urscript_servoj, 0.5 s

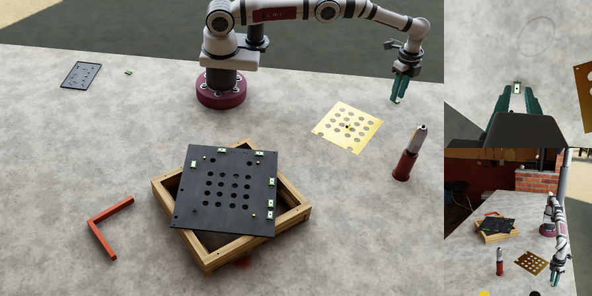R joints -96 77 32 -27 83 35, -43 578 27, 5 3 -100, 62 -79 0, 24. Camera 1135 170 966, -67 -10 -73, -15 99 0
servoj([-1.6675, 1.3387, 0.5532, -0.4775, 1.4417, 0.6041])
rq_move(179)

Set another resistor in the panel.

servoj([-1.6704, 1.3594, 0.5407, -0.4702, 1.4227, 0.6034])
rq_move(174)
